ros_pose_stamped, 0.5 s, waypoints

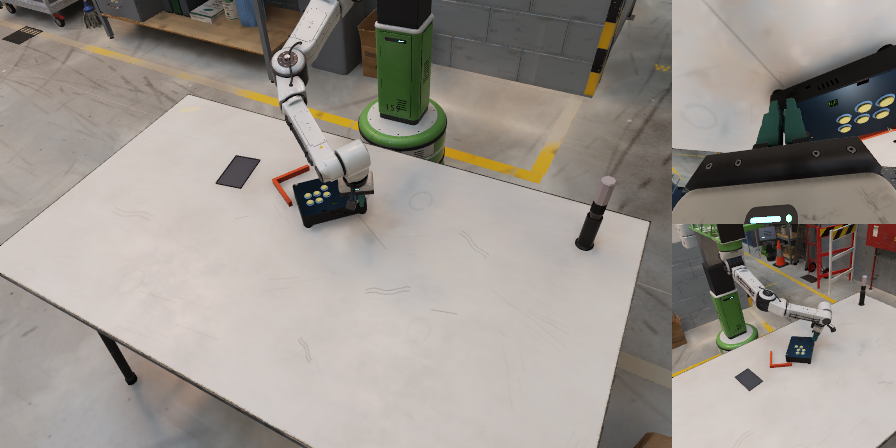R 790 239 829, -24 -14 -96, 50 -87 0, 10. Base. Camera 1733 795 1897, -57 -39 -73, -48 87 -9
pose: {position: {x: 0.7904, y: 0.2390, z: 0.8286}, orientation: {x: 0.957, y: 0.254, z: -0.134, w: 0.036}}
gripper: {position: 0.0101}
base: {forward: 0.0000, left: 0.0000, turn_left: 0.000}

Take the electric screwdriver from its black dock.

pose: {position: {x: 0.7908, y: 0.2385, z: 0.8513}, orientation: {x: 0.957, y: 0.253, z: -0.134, w: 0.036}}
